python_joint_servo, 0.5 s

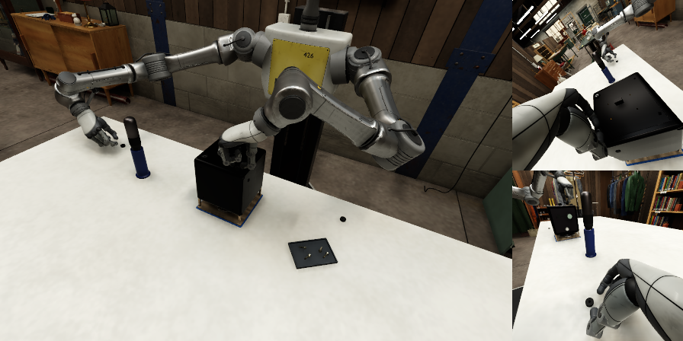R joints 37 65 -20 52 114 -98 -45, 552 -554 24, -42 40 -82, 71 71 -2, 15, tips 16 29 122, 18 73 123, 7 47 80, -11 43 71. L joints 65 37 -39 101 83 -81 -7, 653 35 197, 0 0 -100, -25 97 0, 3, tips 17 -37 122, 19 -64 123, 7 -48 70, -11 -46 62. Torso joints 612. Base. Camera 1117 276 599, -73 -30 -62, -43 90 7
right.servo_j([0.641, 1.127, -0.347, 0.903, 1.992, -1.707, -0.777])
right.gripper.move(0.015)
right.move_thumb(0.016, 0.029, 0.122)
right.move_index(0.018, 0.073, 0.123)
right.move_middle(0.007, 0.047, 0.080)
right.move_ring(-0.011, 0.043, 0.071)
left.servo_j([1.140, 0.654, -0.675, 1.770, 1.446, -1.410, -0.127])
left.gripper.move(0.003)
left.move_thumb(0.017, -0.037, 0.122)
left.move_index(0.019, -0.064, 0.123)
left.move_middle(0.007, -0.048, 0.070)
left.move_ring(-0.011, -0.046, 0.062)
torso.move(0.612)
base.move(0.000, 0.000, 0.000)

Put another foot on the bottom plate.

right.move_thumb(0.016, 0.028, 0.122)
right.move_middle(0.007, 0.047, 0.081)
left.servo_j([1.133, 0.652, -0.679, 1.770, 1.439, -1.404, -0.130])
left.move_thumb(0.017, -0.036, 0.122)
left.move_index(0.019, -0.065, 0.123)
left.move_ring(-0.011, -0.045, 0.061)
